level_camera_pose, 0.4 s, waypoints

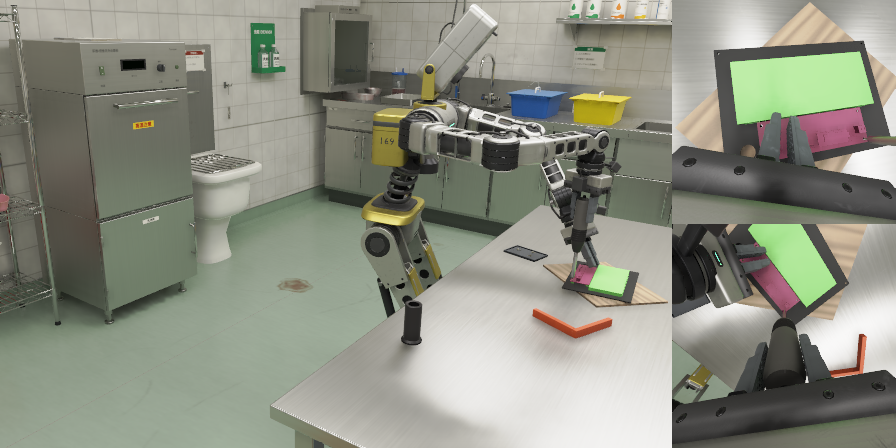R 680 475 1554, 0 100 0, 54 0 -84, 38. L 767 640 1632, 36 82 -45, -78 0 -63, 10. Base. Camera 1443, 1 31 95, 100 -2 0
R670619638500600500554500416038 L692660658536582455422500437010 B500500500

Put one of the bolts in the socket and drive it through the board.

R670618639500600500554500416028
